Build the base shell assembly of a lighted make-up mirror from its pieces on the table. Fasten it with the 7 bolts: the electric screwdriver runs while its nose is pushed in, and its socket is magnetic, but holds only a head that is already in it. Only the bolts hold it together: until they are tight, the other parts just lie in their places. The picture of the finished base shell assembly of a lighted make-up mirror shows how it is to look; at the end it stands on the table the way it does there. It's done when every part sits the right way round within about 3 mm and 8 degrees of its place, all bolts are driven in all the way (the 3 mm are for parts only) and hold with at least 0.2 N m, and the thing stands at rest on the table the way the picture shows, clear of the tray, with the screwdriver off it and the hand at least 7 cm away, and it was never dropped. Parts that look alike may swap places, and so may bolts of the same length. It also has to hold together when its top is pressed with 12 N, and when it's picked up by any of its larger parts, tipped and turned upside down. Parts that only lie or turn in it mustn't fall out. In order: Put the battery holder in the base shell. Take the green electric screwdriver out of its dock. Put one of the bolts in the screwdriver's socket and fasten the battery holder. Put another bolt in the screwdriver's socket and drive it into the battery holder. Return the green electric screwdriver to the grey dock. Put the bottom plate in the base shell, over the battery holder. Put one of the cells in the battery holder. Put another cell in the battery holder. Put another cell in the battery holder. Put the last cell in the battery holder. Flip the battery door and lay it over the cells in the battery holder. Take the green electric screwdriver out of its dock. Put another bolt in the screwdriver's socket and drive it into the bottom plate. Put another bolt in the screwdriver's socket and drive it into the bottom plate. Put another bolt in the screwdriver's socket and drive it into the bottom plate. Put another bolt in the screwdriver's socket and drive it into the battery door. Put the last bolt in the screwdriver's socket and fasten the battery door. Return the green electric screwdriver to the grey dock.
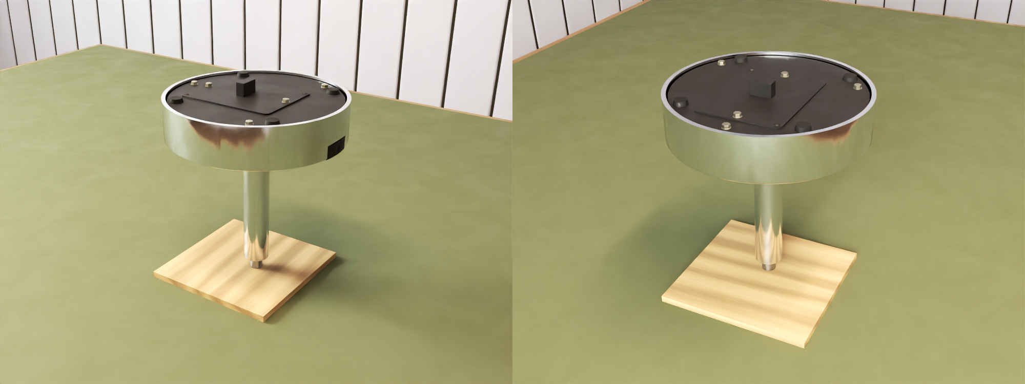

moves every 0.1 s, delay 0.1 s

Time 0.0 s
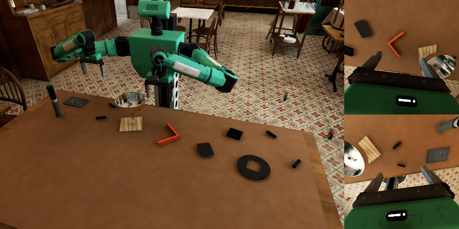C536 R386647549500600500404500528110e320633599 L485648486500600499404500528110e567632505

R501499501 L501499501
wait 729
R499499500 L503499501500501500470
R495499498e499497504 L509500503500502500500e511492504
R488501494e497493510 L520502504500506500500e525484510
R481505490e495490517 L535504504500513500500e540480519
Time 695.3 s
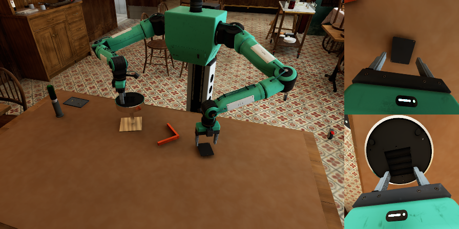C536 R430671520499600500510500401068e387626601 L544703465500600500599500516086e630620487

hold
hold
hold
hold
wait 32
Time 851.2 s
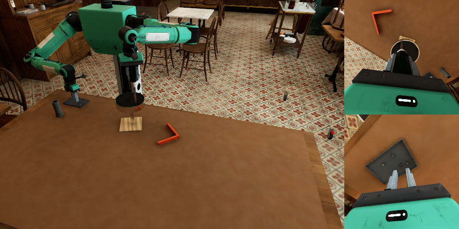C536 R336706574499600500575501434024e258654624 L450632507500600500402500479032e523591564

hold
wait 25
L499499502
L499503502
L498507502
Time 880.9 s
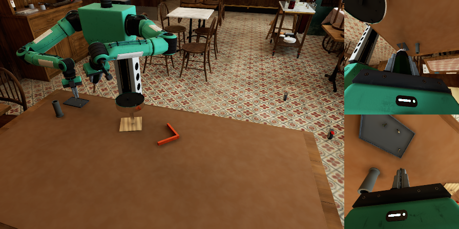C536 R346692561512598485585498553002e257639612 L398634510463580548422500438032e492597541

R510488490491466502500 L495501507
R511487489491466503500
R510487488491466503500
R511487488490466504500
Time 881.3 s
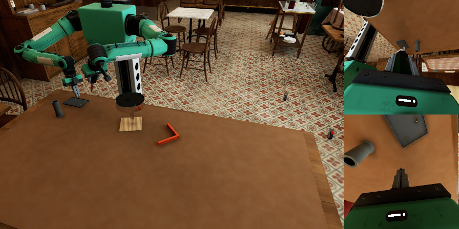C536 R350687556516597480554509584002e257634607 L398634511462579548422500438032e492598541

R510488489489467504500
R511488489489467505500
R511488489489467505500e502484487
R511488489489467506500 Le497500499
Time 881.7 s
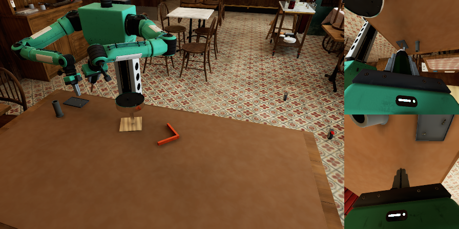C536 R355683551521594474507526596002e258628603 L398634511462579548422500438032e493599541

R511489489488467507500
R511488489488468507500
R511488489488468507500
R511488489487468507500
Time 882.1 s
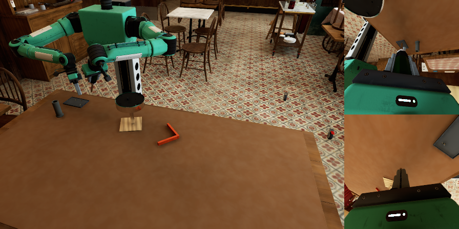C536 R359678545525592468459540582002e260622598 L398634510462579548422500438032e493598541

R511489489487469508500e505483491
R511490488486469509500
R511489487485469510500
R510490488485470510500
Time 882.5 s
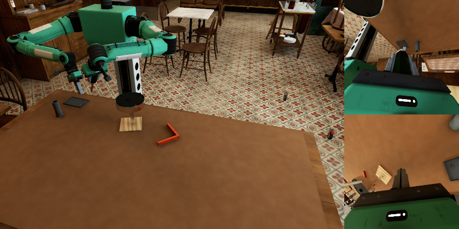C536 R364674540529588463423545545002e262615594 L398635510462579548422500438032e493598541

R510490488485470510500
R511490487485470510500
R511489487485470511500
R511489488484471512500e509480490
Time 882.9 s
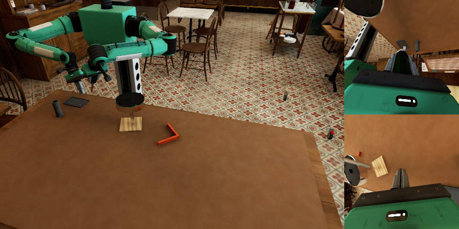C536 R369670534534584458407536497002e265609591 L398635510462579548422500438032e493598541

R511490488483471512500 Le497502498
R511491488484472512500
R511490488484474512500
R510494491485477511500
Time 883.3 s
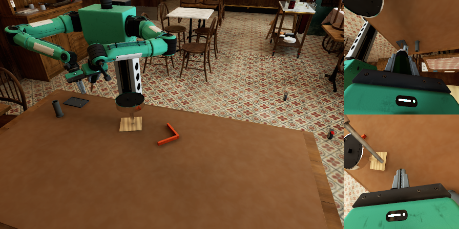C536 R374666528537580453413513453002e270600587 L398635511462579548422500438032e493598541

R509492490489484508500
R508494490494491505500
R505496494
hold
